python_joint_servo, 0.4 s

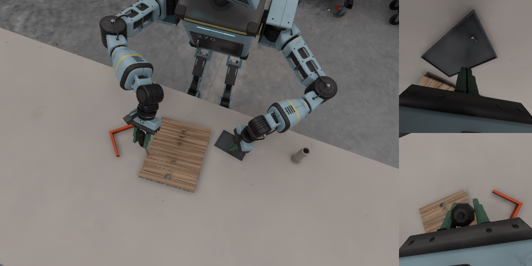R joints 132 23 -100 76 -110 72 -112, 710 -147 949, 54 -10 -84, -18 -98 0, 35. L joints 103 50 -82 99 84 -65 -17, 560 210 796, 16 -33 -93, 89 45 -1, 2. Torso joints 352. Base. Camera 1010 138 1811, -42 -8 -90, -28 96 5
right.servo_j([2.296, 0.393, -1.747, 1.332, -1.917, 1.263, -1.946])
right.gripper.move(0.035)
left.servo_j([1.804, 0.874, -1.431, 1.724, 1.473, -1.137, -0.294])
left.gripper.move(0.002)
torso.move(0.352)
base.move(0.000, 0.000, 0.000)

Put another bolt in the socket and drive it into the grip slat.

right.servo_j([2.297, 0.394, -1.746, 1.335, -1.916, 1.264, -1.944])
right.gripper.move(0.000)
left.servo_j([1.807, 0.874, -1.427, 1.725, 1.476, -1.142, -0.292])
left.gripper.move(0.000)
